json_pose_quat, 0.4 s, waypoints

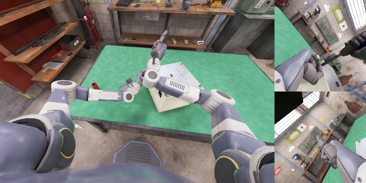R 620 -7 1136, 85 51 13, 49 -86 13, 0, tips 65 95 80, 22 35 63, 6 31 58, -11 28 52, -28 41 70. L 567 -38 954, 38 -92 10, -92 -39 0, 0, tips 18 -41 106, 19 -52 106, 7 -45 66, -10 -42 58, -21 -41 53. Base. Camera 106 10 1381, 57 7 -82, 13 -99 0
{"right": {"position": [0.620, -0.007, 1.136], "rotation": [0.151, -0.623, -0.217, -0.736], "gripper": 0.000, "thumb": [0.065, 0.095, 0.080], "index": [0.022, 0.035, 0.063], "middle": [0.006, 0.031, 0.058], "ring": [-0.011, 0.028, 0.052], "little": [-0.028, 0.041, 0.070]}, "left": {"position": [0.567, -0.038, 0.954], "rotation": [0.412, 0.557, -0.371, 0.619], "gripper": 0.000, "thumb": [0.018, -0.041, 0.106], "index": [0.019, -0.052, 0.106], "middle": [0.007, -0.045, 0.066], "ring": [-0.010, -0.042, 0.058], "little": [-0.021, -0.041, 0.053]}, "base": [0.000, 0.000, 0.000]}

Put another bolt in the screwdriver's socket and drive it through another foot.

{"right": {"position": [0.627, -0.019, 1.136], "rotation": [0.064, -0.647, -0.148, -0.745], "thumb": [0.065, 0.096, 0.079], "index": [0.022, 0.036, 0.061], "middle": [0.006, 0.033, 0.058], "ring": [-0.011, 0.029, 0.051], "little": [-0.028, 0.041, 0.068]}, "left": {"position": [0.566, -0.039, 0.954], "thumb": [0.018, -0.043, 0.105], "index": [0.020, -0.051, 0.106], "middle": [0.007, -0.045, 0.065]}}
